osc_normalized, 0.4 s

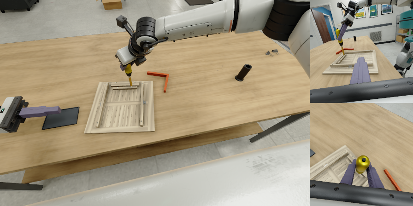R 632 13 164, 54 32 -78, 50 -86 0, 32. L 477 306 119, 0 -99 -14, -100 0 0, 0. Base. Head -12 55. Camera 141 -15 542, 56 -12 -82, -21 -98 0

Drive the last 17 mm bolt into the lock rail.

[0.000, 0.000, 0.000, 0.000, 0.000, 0.000, 1.00, 0.000, 0.000, 0.000, 0.000, 0.000, 0.000, 1.00, 0.000, 0.000, 0.000, 0.000, 0.000]
